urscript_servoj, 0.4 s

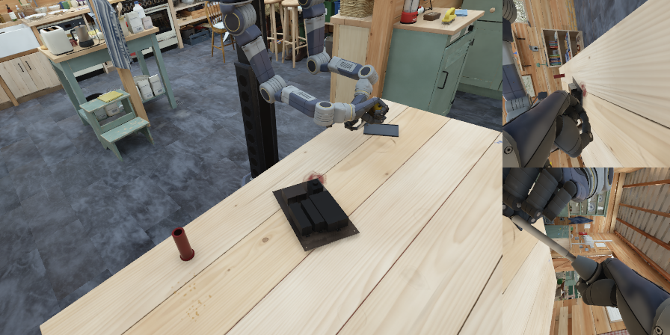R joints -20 26 31 65 71 -61 -140, 636 -34 966, 82 32 -47, -10 89 43, 0, tips 36 63 103, 20 35 71, 6 34 70, -9 31 64, -22 32 60. L joints -6 13 -2 77 51 -69 -142, 504 3 858, 68 -32 -66, 51 85 12, 0, tips 17 -40 107, 19 -52 108, 7 -45 63, -10 -43 56, -22 -41 51. Torso joints 677. Base. Camera 1057 -972 1562, -63 46 -62, 66 74 -12
servoj([-0.3494, 0.4529, 0.5443, 1.1309, 1.2399, -1.0617, -2.4497]) # right
rq_move(255) # right
set_thumb([0.036, 0.063, 0.103]) # right
set_index([0.020, 0.035, 0.071]) # right
set_middle([0.006, 0.034, 0.070]) # right
set_ring([-0.009, 0.031, 0.064]) # right
set_little([-0.022, 0.032, 0.060]) # right
servoj([-0.1120, 0.2348, -0.0435, 1.3369, 0.8886, -1.2129, -2.4768]) # left
rq_move(255) # left
set_thumb([0.017, -0.040, 0.107]) # left
set_index([0.019, -0.052, 0.108]) # left
set_middle([0.007, -0.045, 0.063]) # left
set_ring([-0.010, -0.043, 0.056]) # left
set_little([-0.022, -0.041, 0.051]) # left
set_torso([0.677])
set_base([0.000, 0.000, 0.0000])

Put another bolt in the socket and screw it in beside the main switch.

servoj([-0.3993, 0.4084, 0.5281, 1.2308, 1.1239, -0.9398, -2.3010]) # right
set_thumb([0.034, 0.066, 0.102]) # right
set_index([0.021, 0.044, 0.057]) # right
set_middle([0.005, 0.043, 0.059]) # right
set_ring([-0.010, 0.040, 0.050]) # right
set_little([-0.021, 0.041, 0.053]) # right
servoj([-0.1588, 0.2320, -0.0817, 1.4074, 0.6991, -1.1746, -2.2459]) # left
set_thumb([0.019, -0.056, 0.098]) # left
set_index([0.024, -0.034, 0.091]) # left
set_ring([-0.010, -0.042, 0.056]) # left
set_base([0.000, 0.000, -0.0001])
